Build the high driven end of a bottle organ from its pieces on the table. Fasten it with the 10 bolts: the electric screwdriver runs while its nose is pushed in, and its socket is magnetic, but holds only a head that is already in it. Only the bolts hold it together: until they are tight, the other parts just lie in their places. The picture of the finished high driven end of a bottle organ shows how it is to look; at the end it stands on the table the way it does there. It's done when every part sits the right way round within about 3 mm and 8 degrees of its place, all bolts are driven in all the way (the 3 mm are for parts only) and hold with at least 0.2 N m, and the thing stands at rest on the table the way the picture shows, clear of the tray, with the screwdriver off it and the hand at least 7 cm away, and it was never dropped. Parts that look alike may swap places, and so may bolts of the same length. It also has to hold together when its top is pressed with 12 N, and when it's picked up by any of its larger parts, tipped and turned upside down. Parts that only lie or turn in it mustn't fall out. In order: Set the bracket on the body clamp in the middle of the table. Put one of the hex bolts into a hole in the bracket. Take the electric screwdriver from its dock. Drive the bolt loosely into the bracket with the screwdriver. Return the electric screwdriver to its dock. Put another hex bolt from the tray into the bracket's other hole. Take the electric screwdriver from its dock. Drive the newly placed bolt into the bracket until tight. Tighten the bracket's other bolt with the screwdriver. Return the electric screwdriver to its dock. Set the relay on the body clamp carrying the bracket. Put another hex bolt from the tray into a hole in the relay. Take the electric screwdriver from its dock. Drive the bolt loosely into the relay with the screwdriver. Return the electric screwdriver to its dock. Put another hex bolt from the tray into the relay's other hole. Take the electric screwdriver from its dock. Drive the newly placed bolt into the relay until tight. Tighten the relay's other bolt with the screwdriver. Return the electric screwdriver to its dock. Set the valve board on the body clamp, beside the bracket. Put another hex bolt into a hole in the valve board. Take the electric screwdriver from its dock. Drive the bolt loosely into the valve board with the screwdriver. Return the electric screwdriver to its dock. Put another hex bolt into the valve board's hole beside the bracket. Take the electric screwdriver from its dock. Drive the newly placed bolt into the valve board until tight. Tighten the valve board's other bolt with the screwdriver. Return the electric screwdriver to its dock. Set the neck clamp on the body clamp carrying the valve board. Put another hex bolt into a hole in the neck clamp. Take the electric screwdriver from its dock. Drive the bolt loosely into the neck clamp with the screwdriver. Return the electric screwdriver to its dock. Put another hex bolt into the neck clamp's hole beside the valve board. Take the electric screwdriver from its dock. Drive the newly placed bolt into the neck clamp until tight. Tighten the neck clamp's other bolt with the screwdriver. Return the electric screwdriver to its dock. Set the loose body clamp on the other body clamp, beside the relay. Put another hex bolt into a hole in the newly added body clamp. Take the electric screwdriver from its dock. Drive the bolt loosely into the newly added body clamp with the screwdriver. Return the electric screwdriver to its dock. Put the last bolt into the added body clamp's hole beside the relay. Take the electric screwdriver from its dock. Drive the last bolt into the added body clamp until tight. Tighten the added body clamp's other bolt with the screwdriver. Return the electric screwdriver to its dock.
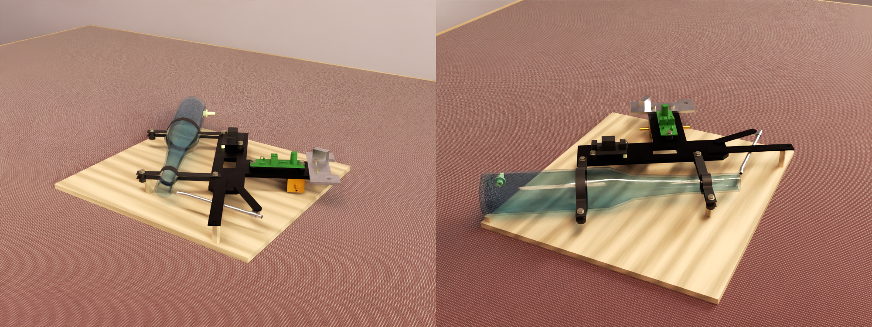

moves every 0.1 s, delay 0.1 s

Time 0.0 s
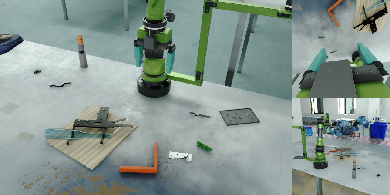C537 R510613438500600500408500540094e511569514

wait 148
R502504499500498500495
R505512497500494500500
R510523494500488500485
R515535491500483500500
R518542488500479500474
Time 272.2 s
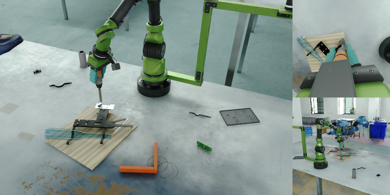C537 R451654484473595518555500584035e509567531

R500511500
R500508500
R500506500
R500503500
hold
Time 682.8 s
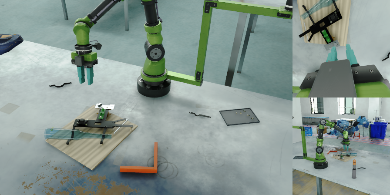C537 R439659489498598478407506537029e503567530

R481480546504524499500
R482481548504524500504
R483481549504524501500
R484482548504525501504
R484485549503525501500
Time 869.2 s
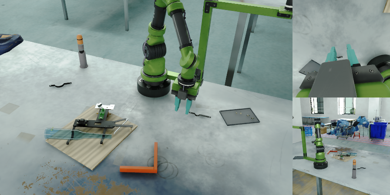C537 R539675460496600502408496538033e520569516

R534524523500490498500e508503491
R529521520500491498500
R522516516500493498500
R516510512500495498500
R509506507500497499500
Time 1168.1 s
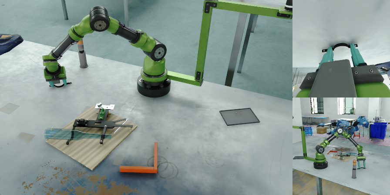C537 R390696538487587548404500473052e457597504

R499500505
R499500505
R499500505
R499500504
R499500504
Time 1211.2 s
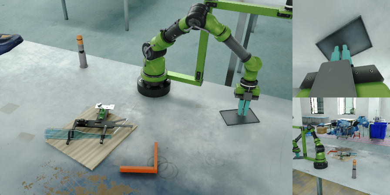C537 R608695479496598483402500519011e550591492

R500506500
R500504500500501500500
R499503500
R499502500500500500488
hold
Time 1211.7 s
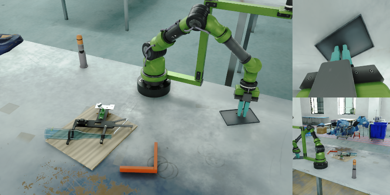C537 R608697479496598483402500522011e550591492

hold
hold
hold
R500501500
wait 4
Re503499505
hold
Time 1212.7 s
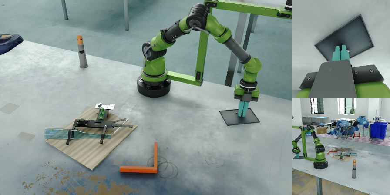C537 R608697479497598483402500522006e550591492

hold
hold
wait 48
R499498499
R498490499500499500500e492497497
R491483495501493500500
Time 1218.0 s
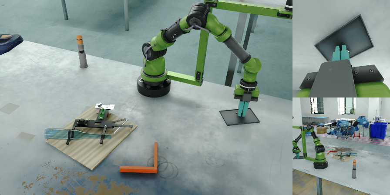C537 R608697479496598483402500522006e551590493

R478482489502484501500
R466485484503475502500
R459488483504469503500
R455490482504466502500
R452492480504465502500
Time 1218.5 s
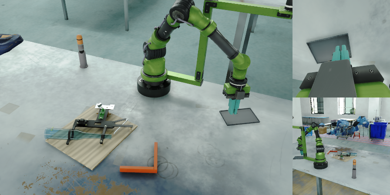C537 R593688472501599487402498481006e535584491

R451493478504464502500
R452494478503464502500
R453495478503464501500
R452498478503463500500
R452500479502463499500e455508495
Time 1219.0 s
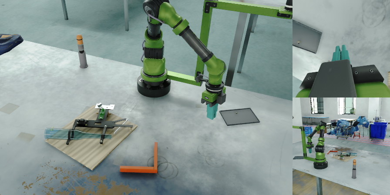C537 R568685460505600495434500425006e512580490

R454500479502464499500
R454499479501464499500
R454498479501463498500
R454498480501463497500
R452501480500464496500
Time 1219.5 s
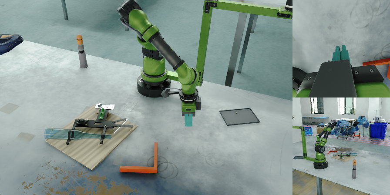C537 R545684450509600503489504401006e489585489

R451504480500464496500
R454506479500465496500
R461508481499469496500
R470509485499476497500e482519496
R480510490499483498500
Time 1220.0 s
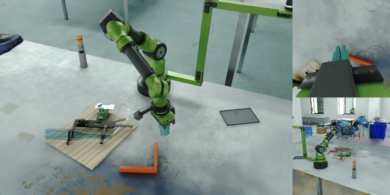C537 R522686439514598510550502413006e472595488

R490511495500491499500
R497510499500497500500
hold
hold
hold
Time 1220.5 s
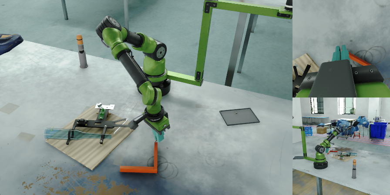C537 R516691436514598512563501422006e469600486

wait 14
R500502499
R500505498500501500500
R499506498
R499502499
R500499500
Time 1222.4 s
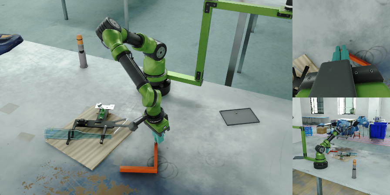C537 R516692435514598512562501422006e468601486

hold
R500501501500501500514
R500501500500500500506
R500501500500500500500
hold
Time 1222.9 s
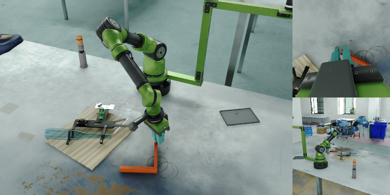C537 R516693435514598512562501421019e468601486

hold
hold
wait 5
Re519482501
hold
hold
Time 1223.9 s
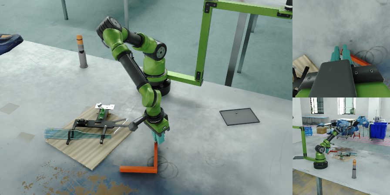C537 R516693435514598512562501421012e471598486

hold
hold
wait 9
R500500500498500502500
R500501500496500505500
R500501500493499509500
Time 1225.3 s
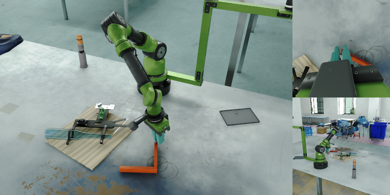C537 R516693435512599510562500421012e474596486

R500501500491499512500
R500501500489499514500
R500501500488499515500
R500501500488500515500
R500501500488500515500
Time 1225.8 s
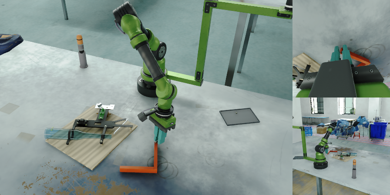C537 R516694435489599491563500422012e485588488

R500501499488499515500
R499501499488499515500
R499501500488499515500
R499501500488500515500
R499501499488500515500
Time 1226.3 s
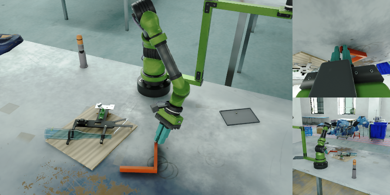C537 R515694435463588469564500423012e501583487

R499502499488499515500
R500501499488499515500
R500501499489500515500
R499501499490500513500
R499501499491499511500
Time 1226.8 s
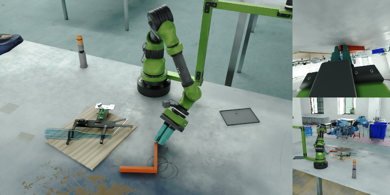C537 R515695434442566451565501424012e515588481

R499501500493499509500
R500501500495500506500
R500501500497500504500
R500500500
hold
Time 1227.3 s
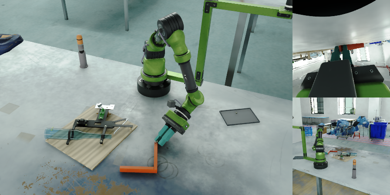C537 R515695434436553445566501424012e524593477

hold
hold
Re521494511
hold
hold
hold
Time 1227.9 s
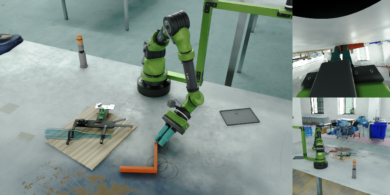C537 R515695434436553444566501425012e530592480

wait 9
R500500500500500500488
hold
hold
hold
hold
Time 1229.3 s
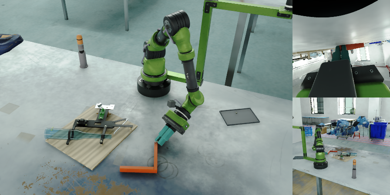C537 R515695434436553445565501424006e530592479

hold
hold
hold
hold
hold
Re506499503
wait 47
R500494500
R499485499
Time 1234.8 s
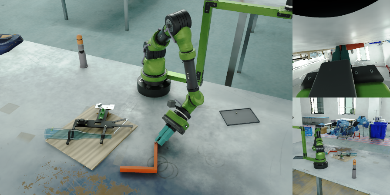C537 R515695434436553445565501424006e531591480

R494480500499502497500
R487481501498504493500
R475484499495507485500
R463487496492510478500
R457490496491513474500
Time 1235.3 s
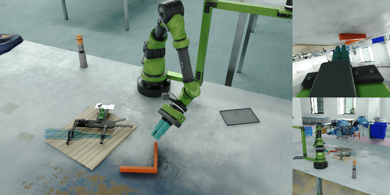C537 R509687434439558446560491421006e523582488

R456492497492515473500
R455493498493516473500
R455493498494517473500
R458495499495517475500
R462497498496515478500
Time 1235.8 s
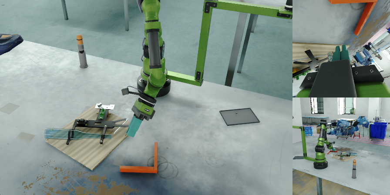C537 R485682432459577452523458412006e505573503

R465497497497514481500e474501508
R467497496498514482500
R468498495499514482500
R467498495499515481500
R462499497500518479500
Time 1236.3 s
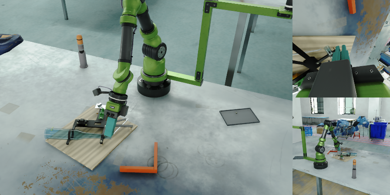C537 R467681430477587457481453414006e490575507

R457499499501520476500
R455499500503521475500
R456500501504522476500
R457503501505521478500
R460506500506520480500
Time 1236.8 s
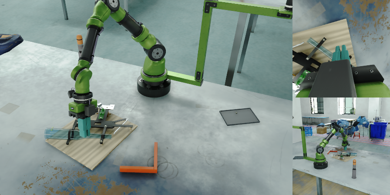C537 R445680428502594466435475428006e463587513

R468508499505516484500
R477509499503511490500
R487510500502505495500
R494509500501502498500
R498506500
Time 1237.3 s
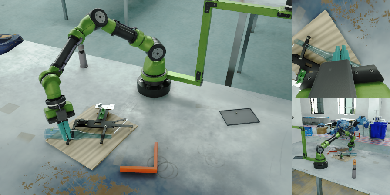C537 R430684428518594471416499446006e453601508

R500502500
hold
hold
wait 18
R500501500
R501504500
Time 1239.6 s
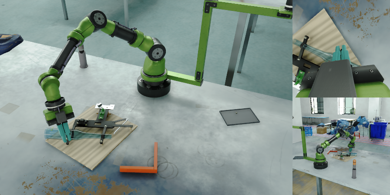C537 R429686428518594471416500446006e452601508

R501505500
R501503500
hold
hold
hold
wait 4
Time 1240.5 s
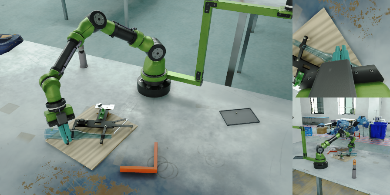C537 R430687428518594471416500446006e452602508

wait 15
R500502500
hold
R500503500
R500503500
hold
R500502500
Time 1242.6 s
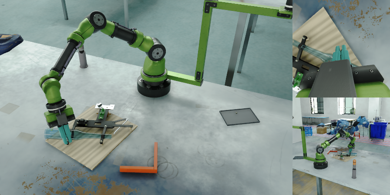C537 R430688428518594471416500446006e452602508

R500502500
R500503500
hold
R501503500
hold
R501502500
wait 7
Re509494489
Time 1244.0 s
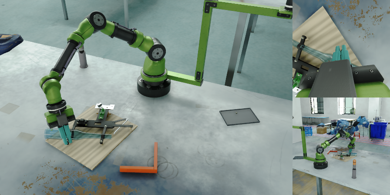C537 R430689428518594471416499447006e452602508

hold
hold
R500503499
hold
hold
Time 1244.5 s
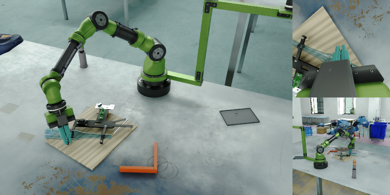C537 R430689428518594471416500446006e454601505

R501503499500500500500
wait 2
R501503500
hold
R501503501
hold
R500503501
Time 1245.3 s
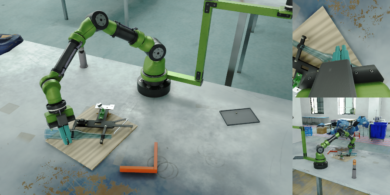C537 R429689428518594471415499447006e454601505

hold
R499503500
hold
R500503500
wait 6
Re504498494
